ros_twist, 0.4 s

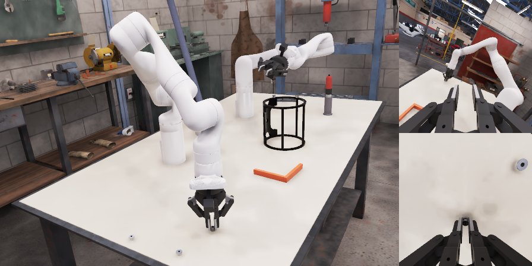R 456 -669 32, 0 0 -100, -87 -50 0, 10. L 375 -100 347, 0 -100 0, -90 0 43, 25. Camera 917 -1346 588, -54 77 -34, 83 55 -8

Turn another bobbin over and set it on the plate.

right_twist: {linear: {x: 0.000, y: 0.000, z: 0.000}, angular: {x: 0.00, y: 0.00, z: 0.00}}
right_gripper: {position: 0.000}
left_twist: {linear: {x: 0.000, y: -0.006, z: 0.000}, angular: {x: 0.00, y: 0.00, z: 0.00}}
left_gripper: {position: 0.025}
